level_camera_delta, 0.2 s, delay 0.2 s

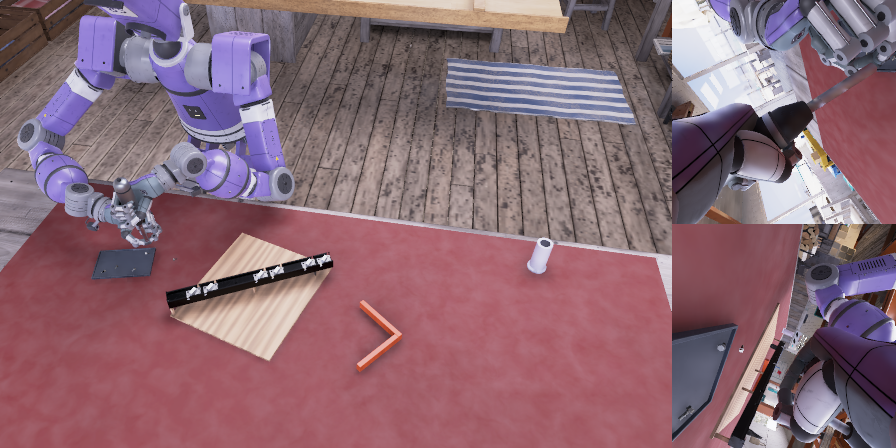R -476 1002 955, 53 26 -81, 84 0 55, 0, tips 18 40 106, 19 50 107, 7 45 64, -11 42 57. L -494 875 884, -21 26 -94, 97 -9 -24, 0, tips 36 -65 101, 20 -36 70, 6 -35 69, -9 -32 65. Base. Camera 1082, 0 70 72, 100 1 0

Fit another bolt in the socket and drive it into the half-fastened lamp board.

R500500500t500504498i501498498m500500500r500500500 L501488499501500500500t498494496i501493485m500492489r500489488
